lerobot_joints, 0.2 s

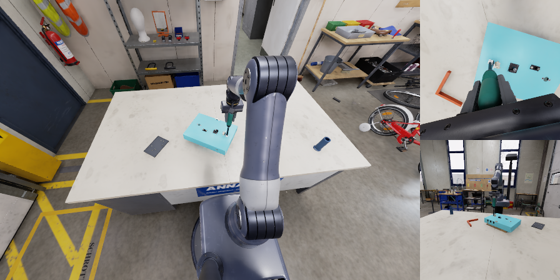R joints 3 44 74 0 62 -4, 570 -26 216, -1 0 -100, -1 100 0, 31. Torso joints 545. Base. Head -6 54. Camera 14 146 801, 59 -6 -81, -10 -99 0
{"j1.pos": 3.1, "j2.pos": 43.6, "j3.pos": 74.5, "j4.pos": 0.1, "j5.pos": 62.2, "j6.pos": -3.9, "grip.pos": 28, "t1.pos": 544.8, "forward.pos": 0.0, "left.pos": 0.0, "turn_left.pos": 0.0, "pan.pos": -5.9, "tilt.pos": 53.9}

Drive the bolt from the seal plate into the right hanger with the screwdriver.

{"j1.pos": 3.0, "j2.pos": 43.8, "j3.pos": 74.7, "j4.pos": -0.2, "j5.pos": 61.8, "j6.pos": -3.7, "grip.pos": 1, "t1.pos": 544.6, "forward.pos": 0.0, "left.pos": 0.1, "turn_left.pos": 0.0, "pan.pos": -5.9, "tilt.pos": 53.9}
